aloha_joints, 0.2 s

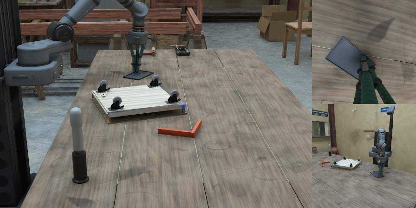R joints -50 18 42 88 -17 64 138, 496 335 23, -8 -3 -100, -83 56 5, 7. Torso joints 632. Base. Camera 615 -2013 649, -1 94 -33, 100 0 -1
[-0.876, 0.316, 0.732, 1.529, -0.290, 1.116, 2.409, 0.05, 0.632, 0.000, 0.000, 0.000]

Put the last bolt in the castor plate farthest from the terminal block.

[-0.878, 0.318, 0.736, 1.535, -0.285, 1.103, 2.410, 0.07, 0.632, 0.000, 0.000, 0.000]
